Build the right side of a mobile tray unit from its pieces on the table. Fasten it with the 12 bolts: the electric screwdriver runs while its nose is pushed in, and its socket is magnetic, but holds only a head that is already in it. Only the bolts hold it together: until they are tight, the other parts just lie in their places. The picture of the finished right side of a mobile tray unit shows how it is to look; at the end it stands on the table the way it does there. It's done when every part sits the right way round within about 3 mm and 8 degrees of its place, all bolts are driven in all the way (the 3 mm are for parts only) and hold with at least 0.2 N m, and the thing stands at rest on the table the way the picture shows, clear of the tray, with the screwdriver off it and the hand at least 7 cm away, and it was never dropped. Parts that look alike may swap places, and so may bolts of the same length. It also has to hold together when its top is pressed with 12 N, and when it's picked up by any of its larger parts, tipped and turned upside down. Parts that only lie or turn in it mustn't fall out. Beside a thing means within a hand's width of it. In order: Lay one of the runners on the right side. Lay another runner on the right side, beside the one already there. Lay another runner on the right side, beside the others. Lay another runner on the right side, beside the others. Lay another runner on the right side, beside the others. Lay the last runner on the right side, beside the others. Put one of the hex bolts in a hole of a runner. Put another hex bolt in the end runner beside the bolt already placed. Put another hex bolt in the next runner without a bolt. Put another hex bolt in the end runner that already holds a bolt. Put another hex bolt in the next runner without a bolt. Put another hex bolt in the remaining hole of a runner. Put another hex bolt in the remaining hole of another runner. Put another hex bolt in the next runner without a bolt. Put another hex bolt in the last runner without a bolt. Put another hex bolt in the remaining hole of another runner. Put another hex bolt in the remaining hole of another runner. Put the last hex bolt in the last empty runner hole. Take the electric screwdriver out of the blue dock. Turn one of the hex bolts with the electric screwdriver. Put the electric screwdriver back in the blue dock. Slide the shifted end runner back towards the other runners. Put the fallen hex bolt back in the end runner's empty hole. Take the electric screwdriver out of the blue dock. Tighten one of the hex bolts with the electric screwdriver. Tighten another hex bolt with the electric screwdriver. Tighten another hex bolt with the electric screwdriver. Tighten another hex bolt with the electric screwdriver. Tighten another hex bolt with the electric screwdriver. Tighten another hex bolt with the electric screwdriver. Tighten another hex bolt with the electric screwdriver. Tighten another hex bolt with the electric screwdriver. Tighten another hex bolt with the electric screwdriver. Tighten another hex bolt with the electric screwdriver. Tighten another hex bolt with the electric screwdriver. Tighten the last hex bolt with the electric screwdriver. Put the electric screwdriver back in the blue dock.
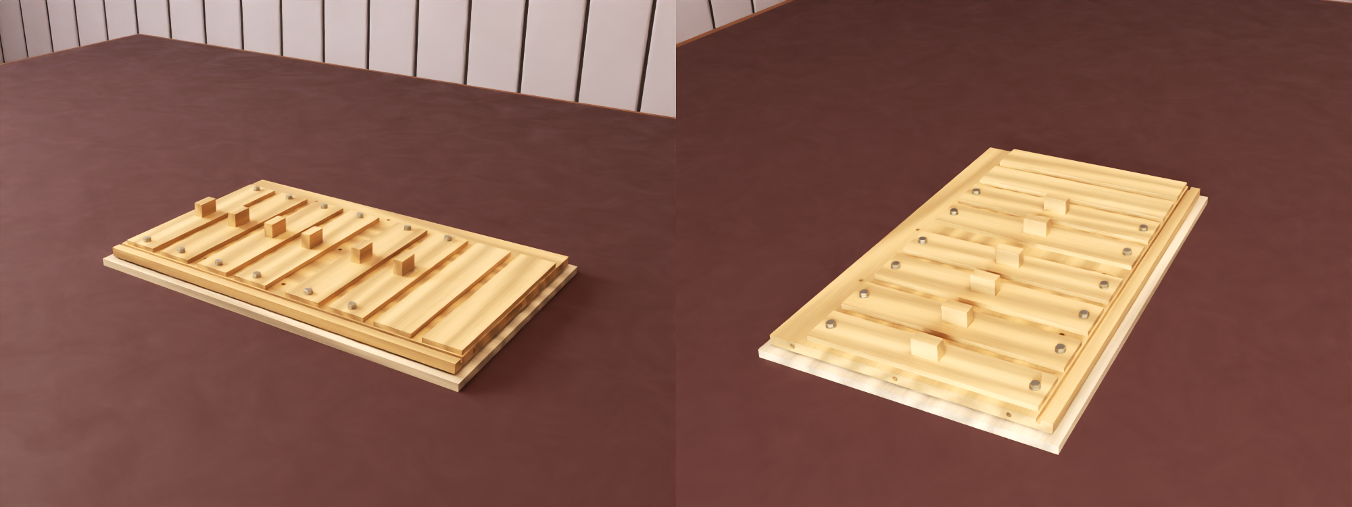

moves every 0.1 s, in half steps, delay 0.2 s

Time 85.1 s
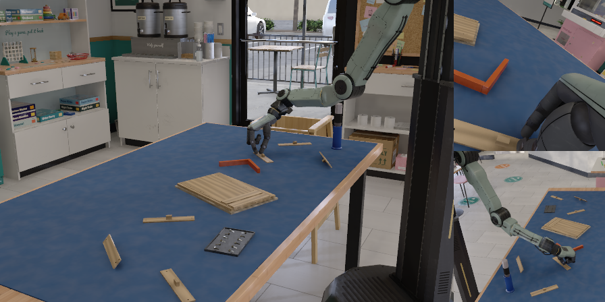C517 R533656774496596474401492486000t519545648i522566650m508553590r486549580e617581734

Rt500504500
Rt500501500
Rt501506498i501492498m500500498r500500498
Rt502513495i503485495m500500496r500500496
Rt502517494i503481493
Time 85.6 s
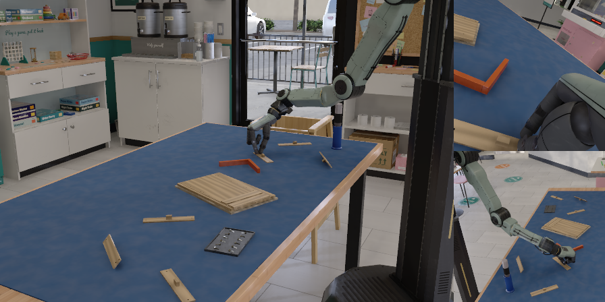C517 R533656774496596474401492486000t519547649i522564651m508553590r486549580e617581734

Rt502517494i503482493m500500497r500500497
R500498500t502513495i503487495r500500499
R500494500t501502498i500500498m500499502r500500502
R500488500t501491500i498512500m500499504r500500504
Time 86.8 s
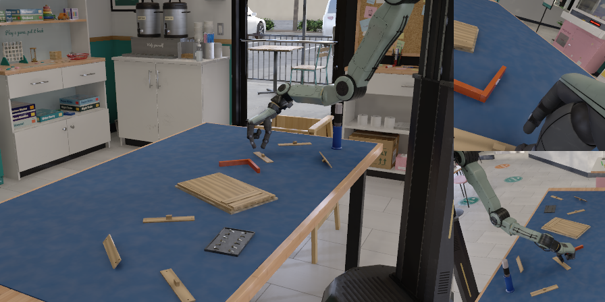C517 R533649774496596474401492486008t519536649i521575650m508553589r486549580e618582732

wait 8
R499502498
R499510498
R500518500
R500524500
R500524500
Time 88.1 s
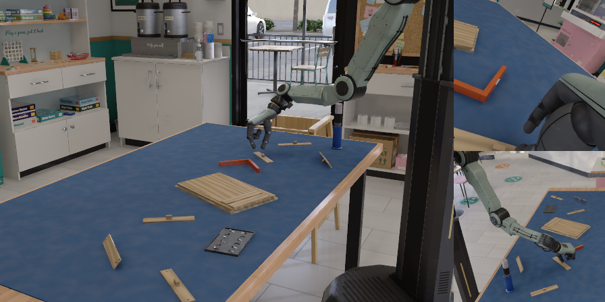C517 R533650774496596474401492486009t519536649i521575650m508553589r486549580e617582733

R500518500
R502510499t500504500i500496500
Rt500506500i500494500
Rt500506500
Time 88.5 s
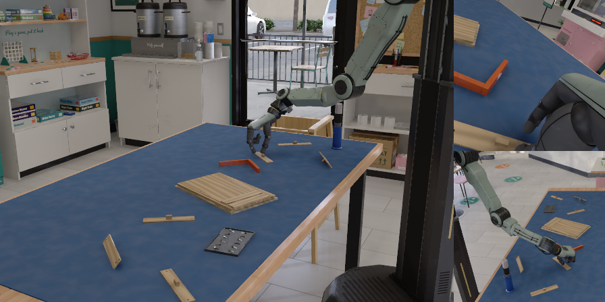C517 R532655774496596474401492485009t519536649i521575650m508553589r486549580e616581734

Rt500505500i501494500
Rt500505500i501494500
Rt500505500i501494500
Rt500505500i500495500
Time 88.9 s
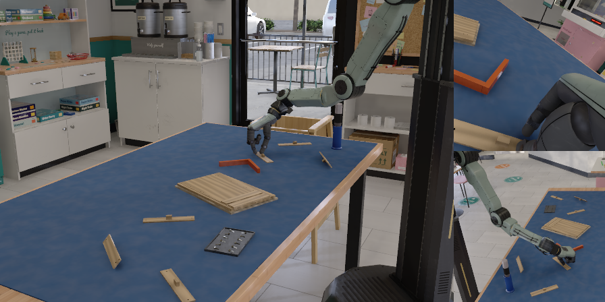C517 R533656774496596474401492486000t519543649i521569651m508553589r486549580e617581734

Rt500502499i500497499
Rt501508497i502491497m500500499r500500498
Rt501511497i502490497m500500496r500500496
hold
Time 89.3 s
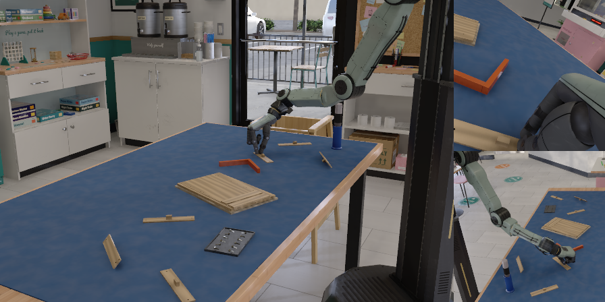C517 R533656774496596474401492486000t519547649i522563650m508553589r486549580e617581734

Rt501511497i500495498m500500496r500500496
Rt501507498i500498499r500501498
Rm500500499r500501500
R500496500t501503499i500502500m500500502r500500502
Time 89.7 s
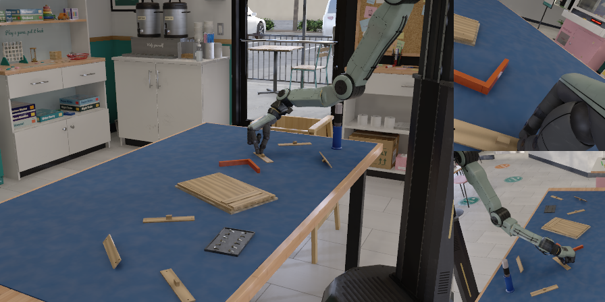C517 R533656774496596474401492486000t519547649i523561650m508553585r486549576e617581734

R500492500t500495499i498509501m500500504r500499504
R500486500t500491499i498515501m500500505r500499504
R498482501t500491499i497517501
R498480501t500494500
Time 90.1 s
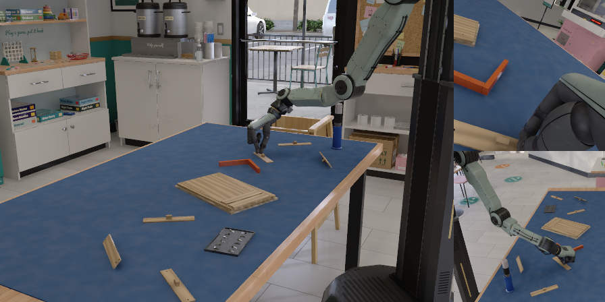C517 R533655774496596474401492486000t519545649i523561650m508553586r486549577e617581734

R500480500i500503499
R500484500
R499488498
hold
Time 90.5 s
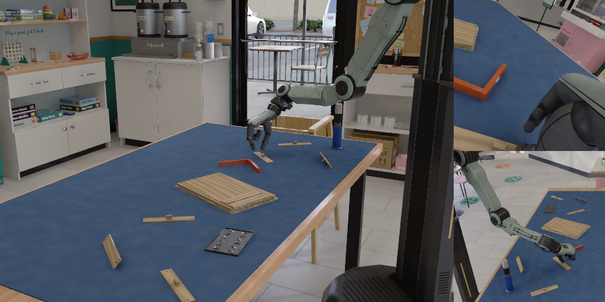C517 R532651774496596474401492486009t519537648i520577651m508553590r486548579e617582733

hold
hold
hold
hold
hold
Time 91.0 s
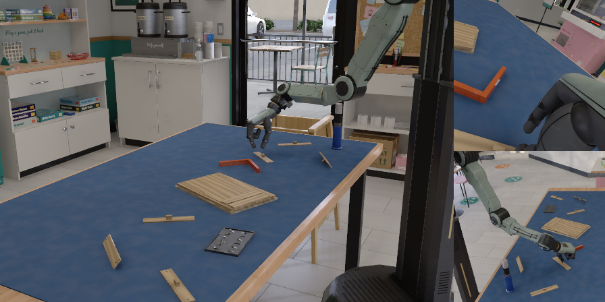C517 R532649774496596474401492486008t519536649i521575650m508553590r486548579e618582732

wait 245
R503498496
R508492489
R514488482
R518488478499500498500
R516488479
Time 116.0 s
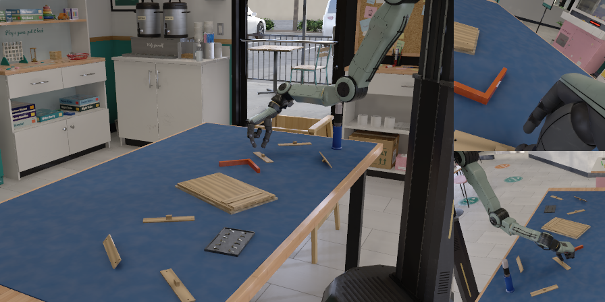C517 R533648773496596474401492486008t519536649i521575650m508553590r486548579e619583731

R515490480499500498500
R510492484
hold
hold
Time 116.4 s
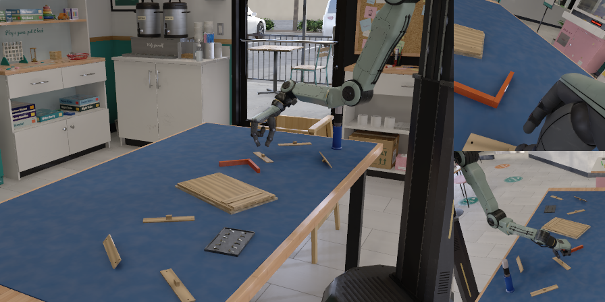C517 R537645768497596474401493486008t519536649i521575650m508553590r486548579e622586726

hold
hold
hold
hold
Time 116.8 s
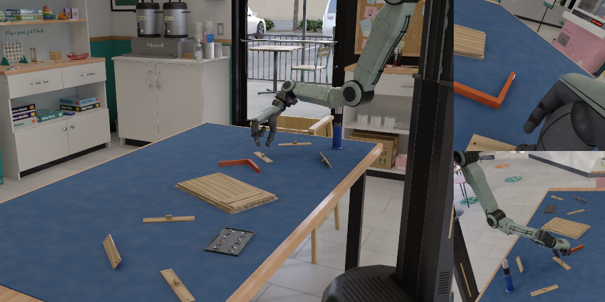C517 R537645768497596473401493486008t519536649i521575650m508553590r486548579e623586725

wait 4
R502504499
R502510499
R502522499
R500534500
R500538500
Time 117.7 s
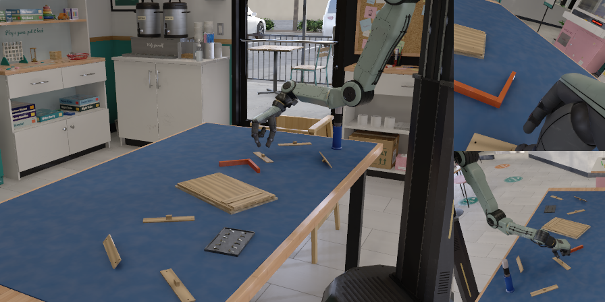C517 R537646768497596473401493486008t519536649i521575650m508553590r486548579e623586725

R500534500
R502526499500502500500
R502516499
R502510499500500500500t500504500i500497500
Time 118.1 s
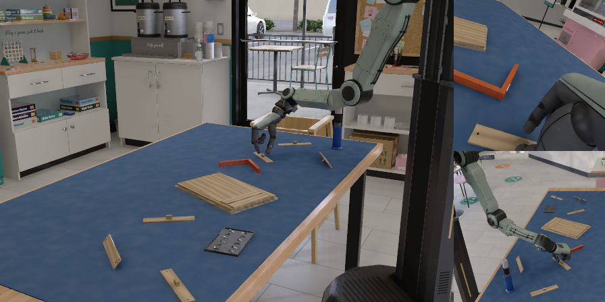C517 R537654768497596473401493486008t519536649i521575650m508553590r486548579e622586727

Rt500505500i500495500
Rt500505500
Rt500504500i500495500
Rt500504500i501495500
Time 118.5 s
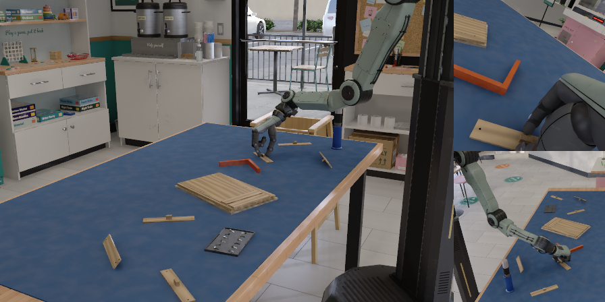C517 R538657767497596473401493486004t519539649i521573650m508553590r486548579e622585727

Rt500504500i501495500
Rt500504500i500497500
Rt501505498i501494498m500500499
Rt501511496i502487495m500499496r500500497
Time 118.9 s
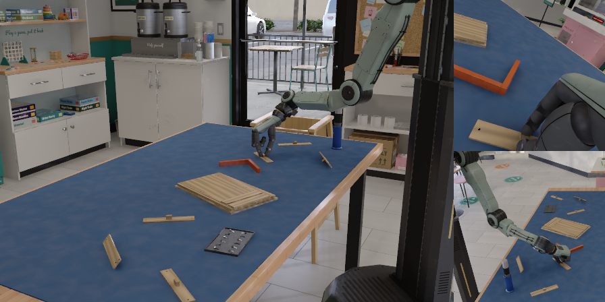C517 R538656768497596473401493486000t519543649i522568651m508553590r486548579e622586727

Rt502517493i503482492r500500496
Ri503483493m500500496
Rt502518494m500500496r500500497
Ri503483494m500500496r500500497
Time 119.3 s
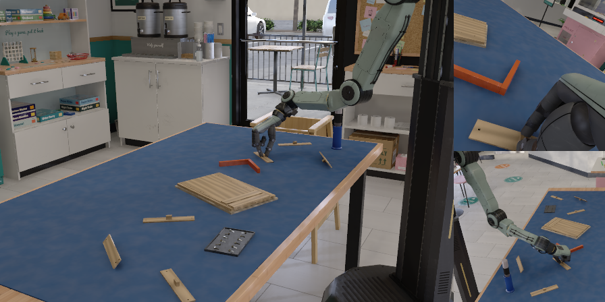C517 R538656768497596473401493486000t519543649i522566650m508552586r486548577e622586727

Rm500500496r500500497
Rm500500496r500501497
Rm500500496r500501497
Rm500500497r500501497
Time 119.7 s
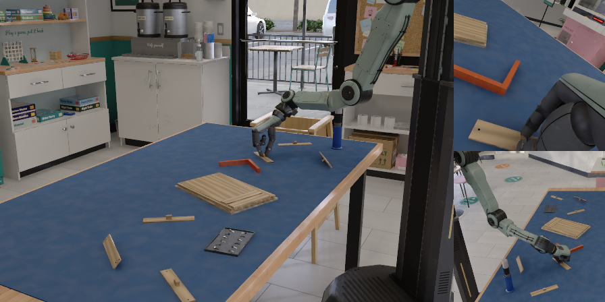C517 R537656768497596473401493486000t519543649i522565650m508552582r486548573e622586727

Rm500501497r500501497
Rr500501498
Rr500502498
Rm500501499
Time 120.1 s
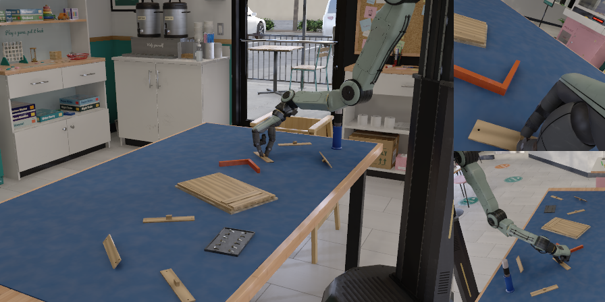C517 R537656768497596473401493486000t519543649i522565650m508553577r486550569e622586727

hold
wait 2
R500496500
R500490500
R495482494500502500500
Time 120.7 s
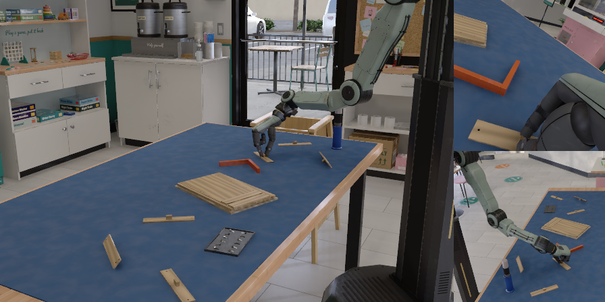C517 R538656768497596473401493486000t519543649i522565650m508554576r486552567e622586727

R490474485499506498500
R479470470499512498500
R464468453500520500500
R455472437500526500500
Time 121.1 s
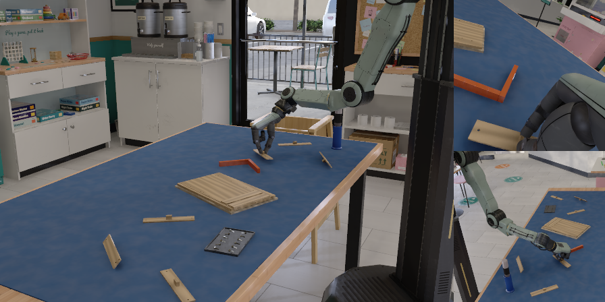C517 R536652765497596473401494490000t519543649i522565650m508554576r486552567e623586725

R447478426500530500500
R441484419500534500500
R439488418500536500500
R440492420500534500500
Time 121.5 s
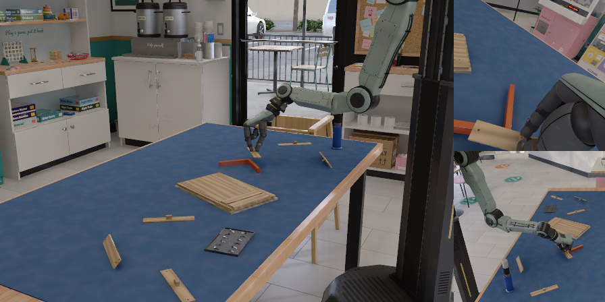C517 R525646751493596474401495511000t519543649i522565650m508554576r486552567e626590714

R442496426500532500500
R443496427500532500500
R444496429498532501500
R446498428498532501500
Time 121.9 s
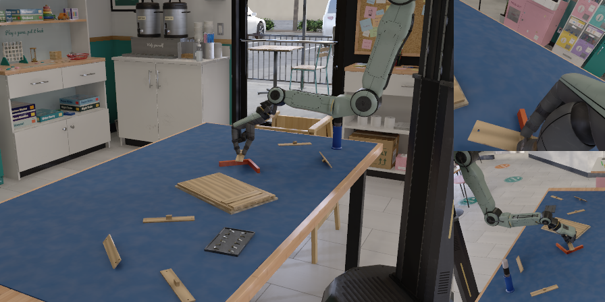C517 R511645735487597477407496536000t519543649i522565650m508554576r486552567e626591706

R445498427500530500500
R445498427500530500500t503518494
R442496426498532501500
R442498421497534499500
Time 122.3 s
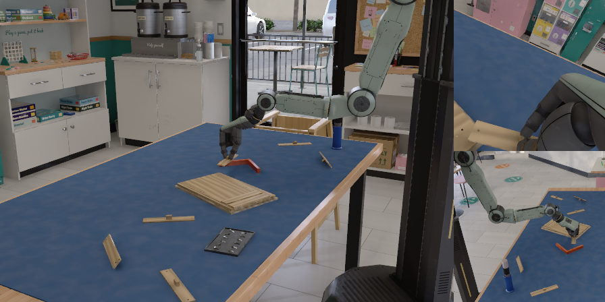C517 R498644719482597481418497558000t519543649i522565650m508554576r486552567e620590701

R442500421499534498500
R441504422500534500500
R444508429500530500500
R454514440497526499500
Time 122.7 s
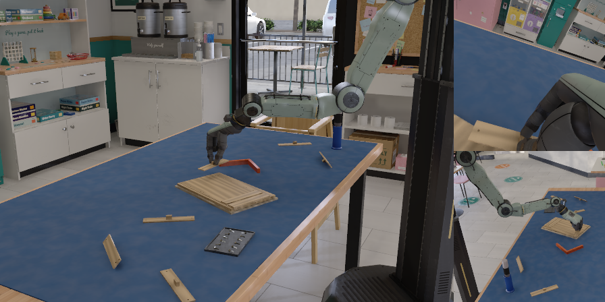C517 R484644703478596485436497577000t519544649i522565650m508554576r486552567e607585695

R466518452497522499500
R477520467500514500500
R488518479500508500500
R496514491
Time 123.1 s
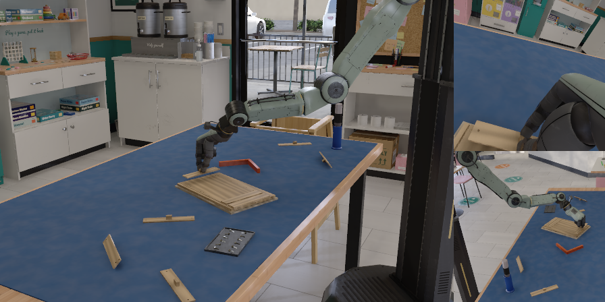C517 R474648691476596489451498587000t519544649i522565650m508554576r486552567e589575686

R499508498
hold
R500500500t504518494
hold
